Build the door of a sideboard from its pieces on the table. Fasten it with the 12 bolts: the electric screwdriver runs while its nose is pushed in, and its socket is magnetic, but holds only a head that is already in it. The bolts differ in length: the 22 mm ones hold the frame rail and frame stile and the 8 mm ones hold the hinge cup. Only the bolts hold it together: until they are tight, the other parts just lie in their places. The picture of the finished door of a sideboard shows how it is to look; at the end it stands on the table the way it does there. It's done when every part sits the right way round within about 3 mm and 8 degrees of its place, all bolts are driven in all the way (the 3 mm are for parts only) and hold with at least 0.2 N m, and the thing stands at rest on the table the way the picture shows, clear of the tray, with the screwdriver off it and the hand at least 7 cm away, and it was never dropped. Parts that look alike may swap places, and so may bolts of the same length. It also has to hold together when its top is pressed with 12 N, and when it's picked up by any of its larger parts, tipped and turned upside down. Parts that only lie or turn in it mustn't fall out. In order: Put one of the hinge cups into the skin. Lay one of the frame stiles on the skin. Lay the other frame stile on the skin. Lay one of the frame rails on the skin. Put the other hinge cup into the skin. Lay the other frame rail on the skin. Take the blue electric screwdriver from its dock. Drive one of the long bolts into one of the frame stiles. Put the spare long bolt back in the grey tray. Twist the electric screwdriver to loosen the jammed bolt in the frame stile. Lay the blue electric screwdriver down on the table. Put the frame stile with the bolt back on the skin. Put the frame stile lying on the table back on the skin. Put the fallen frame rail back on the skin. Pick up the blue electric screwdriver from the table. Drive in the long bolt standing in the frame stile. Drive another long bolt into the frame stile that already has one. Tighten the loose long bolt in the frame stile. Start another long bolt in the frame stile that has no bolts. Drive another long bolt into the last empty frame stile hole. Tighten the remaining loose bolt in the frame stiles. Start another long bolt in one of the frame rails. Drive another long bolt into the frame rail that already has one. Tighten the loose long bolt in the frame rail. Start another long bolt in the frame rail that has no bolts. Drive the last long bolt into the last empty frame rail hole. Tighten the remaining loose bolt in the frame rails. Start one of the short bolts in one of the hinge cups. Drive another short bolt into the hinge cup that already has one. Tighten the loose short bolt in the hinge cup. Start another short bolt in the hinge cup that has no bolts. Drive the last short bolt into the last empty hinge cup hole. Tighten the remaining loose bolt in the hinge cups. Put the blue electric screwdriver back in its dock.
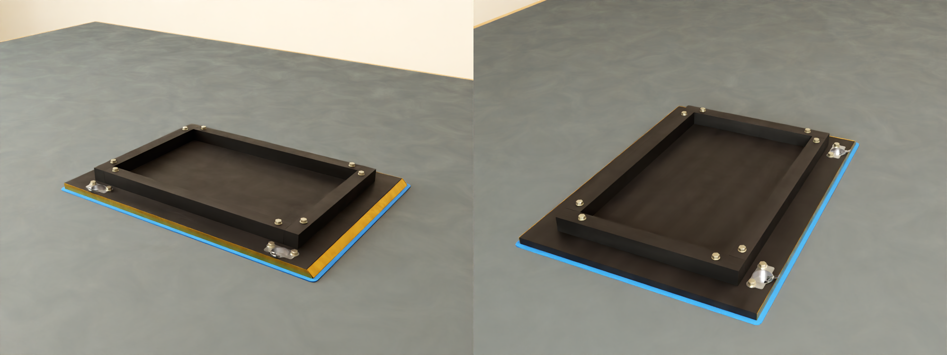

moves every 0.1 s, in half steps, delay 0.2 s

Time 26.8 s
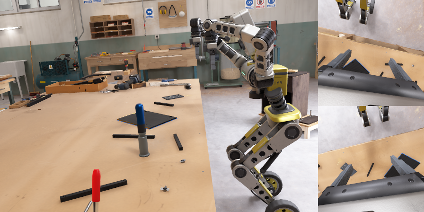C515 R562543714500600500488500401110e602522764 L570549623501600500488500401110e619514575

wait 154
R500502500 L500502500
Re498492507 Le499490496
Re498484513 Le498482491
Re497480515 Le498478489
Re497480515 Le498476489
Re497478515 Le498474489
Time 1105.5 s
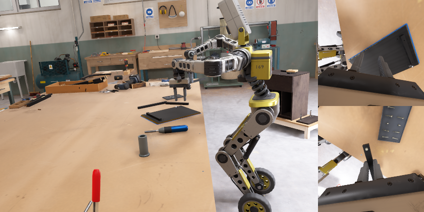C515 R557598787501600500432501573014e622525815 L527598652500600500404500530042e564544592

R496500495 L502500496 B500500517
L500500497500498500500 B500500517
R499500498 L500500497 B500500518
R499500498 L502500499 B500500518
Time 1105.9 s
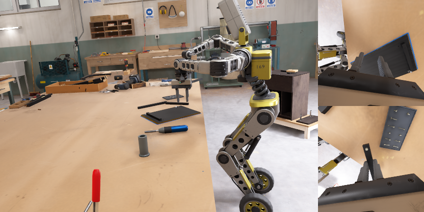C515 R552597783501600500428500570014e615525813 L529598647500600500403500525042e570544588

B500500517
R500500500 B500500516
R503500503 L500500503 B500500515
L498500504 B500500515
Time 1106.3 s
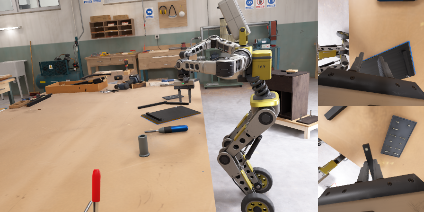C515 R547597777501600500424500565014e609525811 L532598640500600500402500518042e577544584

R503500503 L498500504499502498500 B500500513
R503500503 L497500503 B500500511
R502500506500502500500 L497500505500502500500 B500500510
R504500507 L497500505 B500500508
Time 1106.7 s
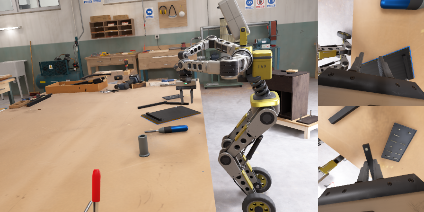C515 R544598774501600500422500562014e604525810 L535598636501600500401501515042e581544581

R505500506 L497500505 B500500506
R505500506500502500500 L495500507500502500500 B500500503
R505498506 L497500508 B500500502
B500500507
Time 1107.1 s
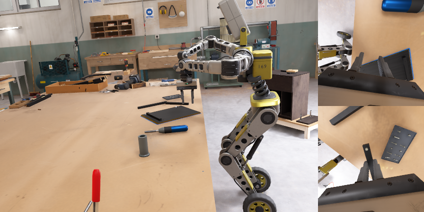C515 R544598773501600500421501561014e602525810 L535598635500600500401501514042e583544580

R493500492500498500500 L503500492500498500500 B500500520
R482500476500494500500 L513500473500494500500 B500500535
R473500460500490500500 L526500459500490500500 B500500549
R474500454500488500500 L531500457500488500500 B500500560
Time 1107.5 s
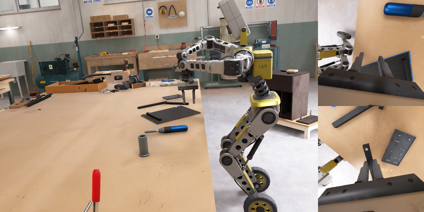C515 R540598768501600500419501558014e600525809 L538598630501600500400501510042e585544579

R478500456500488500500 L531500463500488500500 B500500568
R484500463501490502500 L525500471500490500500 B500500572
R491500474501494502500 L520500480500494500500e529516496 B500500573
R497500487 L511500491 B500500570
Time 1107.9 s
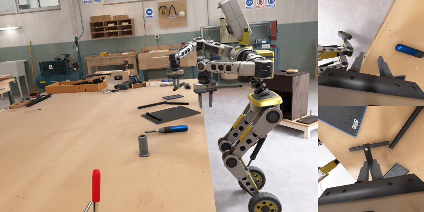C515 R525597739501600500406501535014e576526793 L559598605500600500401500483042e616547569

R500498500 L501500502 B500500564
R502498514500502500500 L489500509500502500500 B500500555
R504500529500506500500e508492522 L478500514500506500500 B500500543
R504502539500510500500 L466500519500510500500 B500500529
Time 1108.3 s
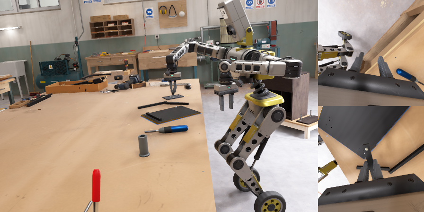C515 R519597712500600501401500513014e556526774 L581598589500600500407500462042e647549566

R505500549500512500500 L457500524500512500500 B500500514
R506500556499512498500 L453500528500512500500
R506500550500510500500 L458498525500510500500
R505502533500508500500 L473500518500508500500
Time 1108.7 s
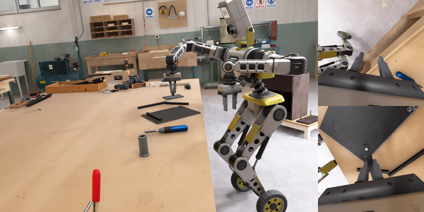C515 R519597711500600501401500513014e551525772 L582598588500600500407500462042e652546566

R502500514 L487500509
R501498504 L494500502
L498500501500500500500
L500500500
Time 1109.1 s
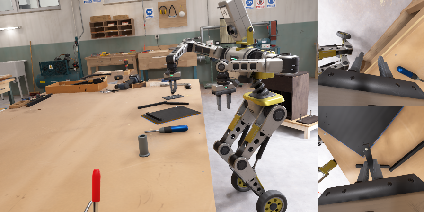C515 R520598718500600500402500518014e554525779 L576598592500600500406500467042e644544566

R500500500
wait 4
R500500494500492500500
R504502486500482500500
R506504474500464500500
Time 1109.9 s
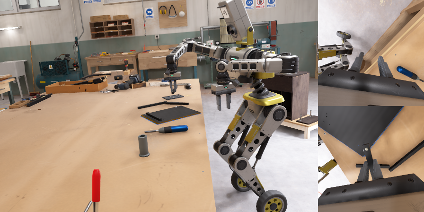C515 R520597718500600500402500518014e554525779 L576598592500600500406501467042e643544566

R508508461500446500500
R509510450500434500500
R510510444500426500500
R513510441500424500500
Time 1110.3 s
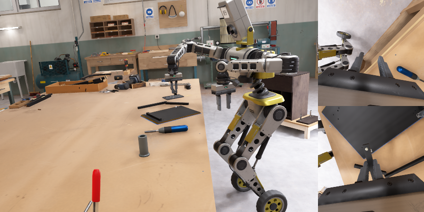C515 R521599711500600500401501486014e552527775 L576598592500600500406501467042e643544566

R514508440500422500500e486504454
R513510441498422501500
R513510441498422501500
R513510441500422500500
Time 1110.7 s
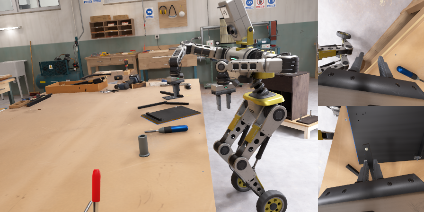C515 R524601699500600501424501435014e549529765 L576598592500600500406501467042e643544566

R513508441500422500500
R514508440500422500500
R514508440500422500500
R514510440500424500500e498510446
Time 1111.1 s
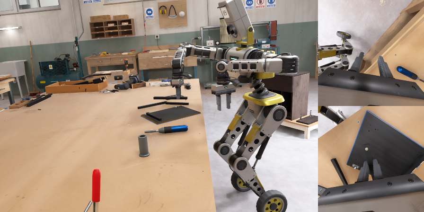C515 R527603686500600501471501404014e546532755 L576598592500600500406501467042e643544566

R511510443498424501500
R509514450500434500500
R509522458500446500500
R506530474500464500500
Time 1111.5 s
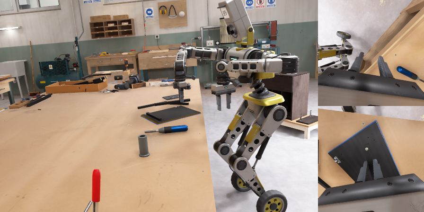C515 R529605674500600500527500404014e546535744 L576598592500600500406501467042e643544566

R502534487498482501500
R500528497498494501500
R500518500
R500508500
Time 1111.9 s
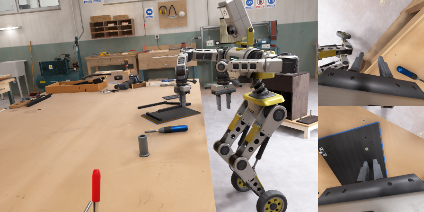C515 R530611669500600500548500412014e546539737 L576598592500600500406500467042e643544566

hold
hold
hold
hold
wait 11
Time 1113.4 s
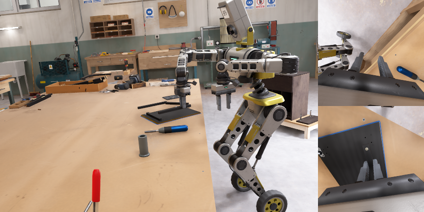C515 R530613669500600500548500412014e546540737 L576598592500600500406501467042e643544566

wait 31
R504502499
R509504495
R515508493
R516512491
R512514492
R506514495
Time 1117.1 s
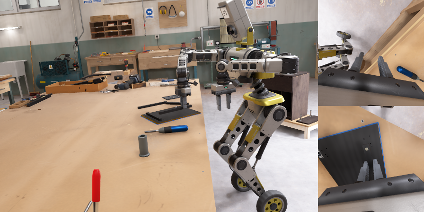C515 R532614668500600500548500412014e546541737 L576598592500600500406501467042e643544566

R500514497
R500516500
R498514501
R498512501
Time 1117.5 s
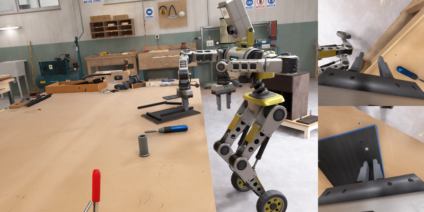C515 R534617667500600500548500412014e546542735 L576598592500600500406501467042e643544566

R497508500
R499504498
R499502498
hold
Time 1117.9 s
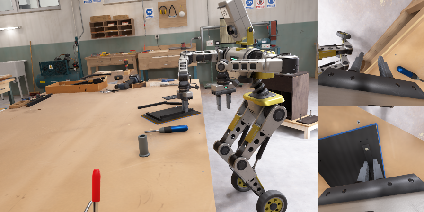C515 R534619667500600500548500412014e546544735 L576598592500600500406501467042e643544566

hold
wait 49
R500500497
hold
R500500497
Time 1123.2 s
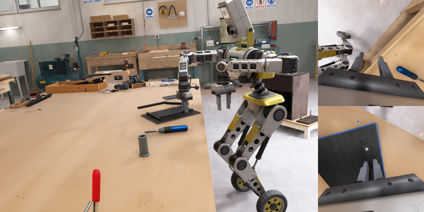C515 R533620667500600500548500412014e546544735 L576598592500600500406501467042e643544566

hold
hold
hold
hold
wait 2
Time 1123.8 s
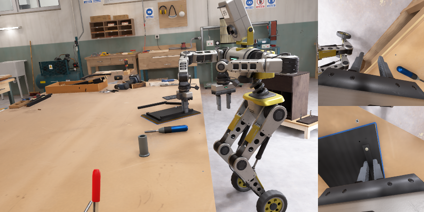C515 R533620666500600500548500412014e546544735 L576598592500600500406501467042e643544566

hold
hold
hold
hold
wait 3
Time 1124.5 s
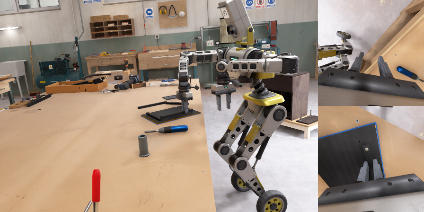C515 R533620666500600500548500412014e546544735 L576598592500600500406501467042e643544566

hold
hold
hold
hold
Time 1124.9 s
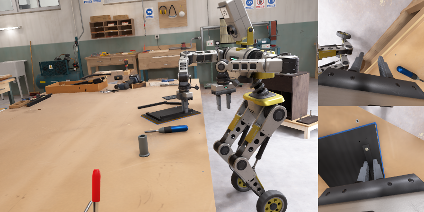C515 R533620666500600500548500412014e546544735 L576598592500600500406501467042e643544566

hold
hold
hold
hold
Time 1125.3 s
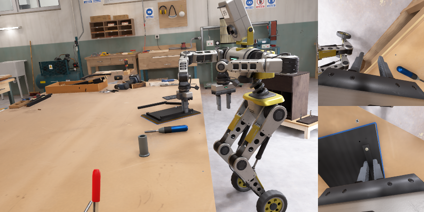C515 R533620666500600500548500412014e546544735 L576598592500600500406501467042e643544566

hold
hold
R498500501
hold
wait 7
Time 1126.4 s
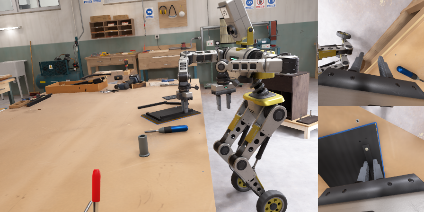C515 R533620667500600500548500412014e546544735 L576598592500600500406501467042e643544566

hold
hold
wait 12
R501500502
hold
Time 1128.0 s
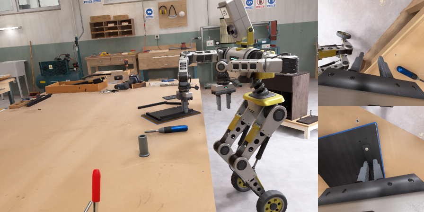C515 R533620667500600500548500412014e546544735 L576598592500600500406501467042e643544566

R500498500
hold
hold
hold
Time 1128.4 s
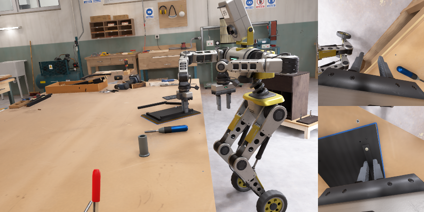C515 R533620667500600500548500412014e546544735 L576598592500600500406501467042e643544566

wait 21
R502502499
hold
R501502502
hold
R500502500
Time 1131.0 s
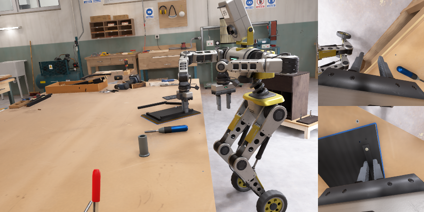C515 R533620667500600500548500412014e546544735 L576598592500600500406501467042e643544566

hold
R500502500
R500502500
R500504500
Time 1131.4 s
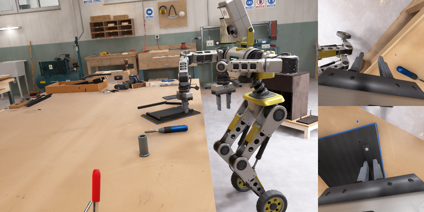C515 R534620667500600500548500412014e546544735 L576598592500600500406501467042e643544566

hold
hold
hold
R500500500
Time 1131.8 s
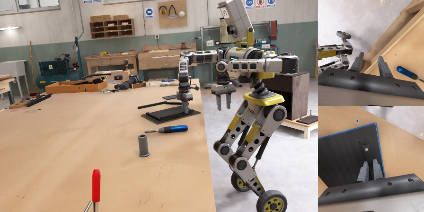C515 R534621667500600500548500412014e546545735 L576598592500600500406501467042e643544566

hold
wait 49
R500502500
hold
R498502501
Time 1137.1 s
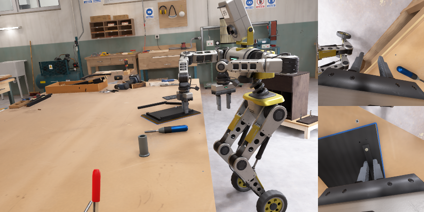C515 R534621667500600500548500412014e546545735 L576598592500600500406501467042e643544566

R498502501
hold
R499502498
R499502498
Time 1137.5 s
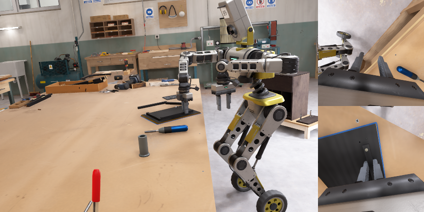C515 R533621667500600500548500412014e546545735 L576598592500600500406501467042e643544566

hold
R500502500
R502504499
hold
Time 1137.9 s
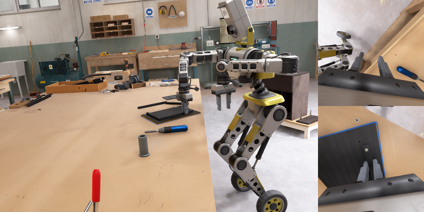C515 R533622667500600500548500412014e546545735 L576598592500600500406501467042e643544566

R502502499
R500502500
hold
hold
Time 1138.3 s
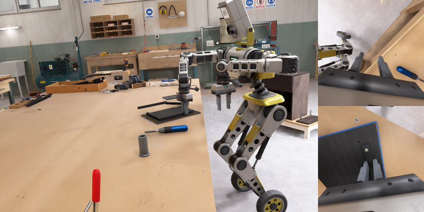C515 R533622667500600500548501412014e546546734 L576598592500600500406501467042e643544566

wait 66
R500502500500500500520
hold
R500500500
hold
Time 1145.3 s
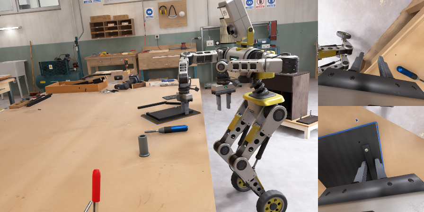C515 R533622667500600500548500412034e546546734 L576598592500600500406501467042e643544566

R500498500
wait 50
R500492500
R500482500
R501464502
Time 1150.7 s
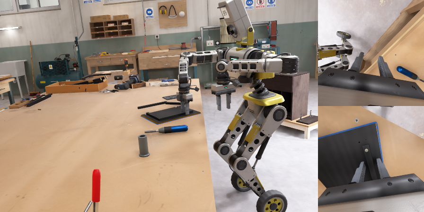C515 R533622667500600500548500412034e546546734 L576598592500600500406501467042e643544566

R500448503500500500511
R496442511501500502500
R488446523505500503500
R478462545511502504500e501464523
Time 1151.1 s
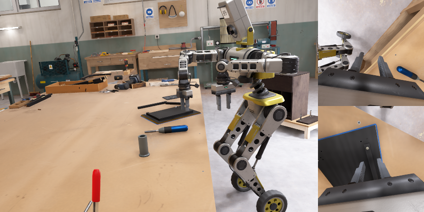C515 R533617667500600500548500412036e546542736 L576598592500600500406501467042e643544566

R471480567515502505500
R463496585518502508500
R458506595520502511500
R456508596522502510500
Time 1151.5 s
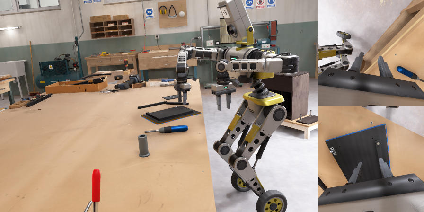C515 R529607676497600507547508412045e546535741 L576598592500600500406501467042e643544566

R456508596522502510500
R455506595522502510500
R458506595522500510500
R458506592519502510500
